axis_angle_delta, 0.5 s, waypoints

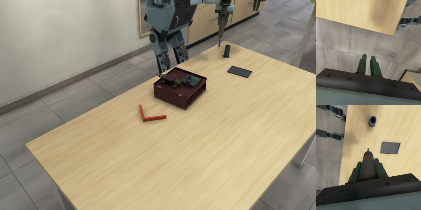R 469 -77 1068, 0 0 -100, 87 49 1, 36. L 458 377 1047, 0 -1 -100, -100 2 0, 13. Base. Camera 1408 -1613 1768, -56 55 -62, 71 71 0

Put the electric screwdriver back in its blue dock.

right position: 0.0 0.0 0.2; rotation: -0.97 0.05 0.26 0.1; gripper: 0.0
left position: 0.0 0.0 0.0
base: -1.2 4.9 -0.1
